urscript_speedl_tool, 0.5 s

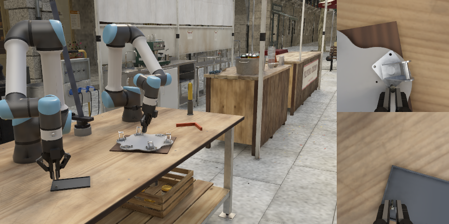R -447 519 1221, -4 100 7, 87 0 49, 8. L -142 518 1840, -22 97 8, 35 0 94, 6. Camera 576, 0 23 97, 100 2 0

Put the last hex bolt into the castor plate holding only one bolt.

speedl(in_tool([0.000, -0.002, 0.007, 0.00, 0.01, -0.02]), a=5) # right
rq_move(228) # right
speedl(in_tool([0.000, 0.000, -0.001, 0.00, 0.00, 0.00]), a=5) # left
rq_move(255) # left
